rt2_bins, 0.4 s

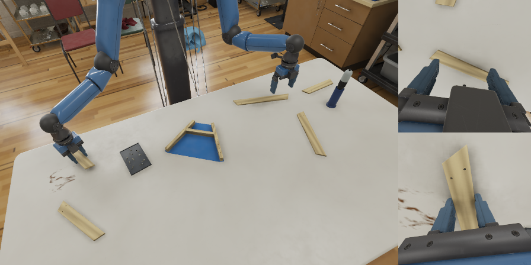R 351 -616 27, 0 0 -100, -46 89 0, 38. L 434 382 120, 0 0 -100, 0 -100 0, 94. Base. Camera 1095 -294 832, -61 21 -76, 39 92 -6

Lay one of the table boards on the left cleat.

0 131 160 154 129 127 90 254 128 128 128 128 128 128 0 128 128 128
